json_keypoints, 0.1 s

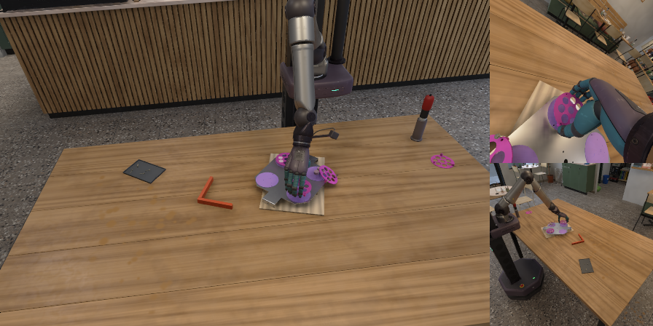R 599 -156 67, 3 1 -100, 91 -41 2, 74, tips 15 3 124, 21 91 125, 4 92 125, -12 88 122, -27 84 111. Base. Camera 1454 -401 877, -78 5 -62, 10 99 -4
{"arm": {"points": [595.2, -157.4, 187.4, 556.1, -136.6, 66.4, 641.6, -174.8, 68.4], "thumb": [15.0, 2.9, 124.5], "index": [21.1, 90.7, 125.4], "middle": [3.7, 92.3, 125.3], "ring": [-12.4, 87.5, 121.8], "little": [-26.6, 84.2, 110.5]}, "base": [0.0, 0.0, 0.000]}

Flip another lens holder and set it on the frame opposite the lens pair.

{"arm": {"points": [596.0, -154.3, 176.6, 562.9, -139.6, 55.5, 634.9, -171.7, 57.7], "thumb": [15.0, 9.0, 125.4], "index": [20.4, 88.0, 125.7], "middle": [4.0, 88.8, 125.2], "ring": [-12.3, 87.3, 121.8], "little": [-27.5, 87.8, 109.4]}, "base": [0.0, 0.1, 0.000]}
